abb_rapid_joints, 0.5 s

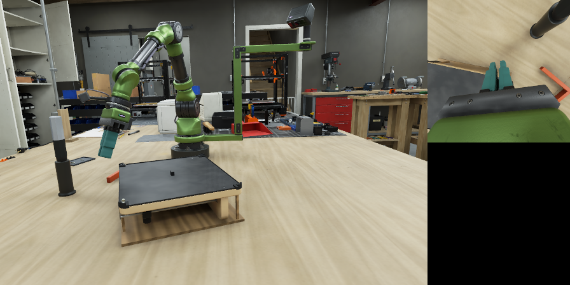R joints 12 20 -6 106 -23 39 -149, 441 -178 133, 28 -26 -92, -76 -65 -5, 9. Camera 1141 149 301, -98 -4 -20, -3 100 -3
MoveAbsJ [12.5,20.3,-6.2,106.4,-23.0,38.9,-148.5], vmax, fine, tool0;
g_MoveTo 9.2;

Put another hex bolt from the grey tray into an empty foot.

MoveAbsJ [8.9,17.4,-19.2,111.6,-30.3,47.0,-121.0], vmax, fine, tool0;
g_MoveTo 9.6;
